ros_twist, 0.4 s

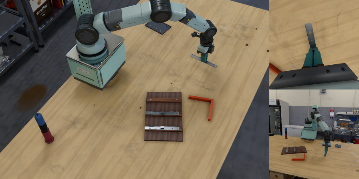R 483 340 61, 0 0 -100, 13 99 0, 7. Camera 917 -1001 1465, -37 53 -77, 86 51 -6

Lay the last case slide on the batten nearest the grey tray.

twist: {linear: {x: -0.001, y: -0.217, z: 0.071}, angular: {x: -0.01, y: -0.01, z: 0.33}}
gripper: {position: 0.004}
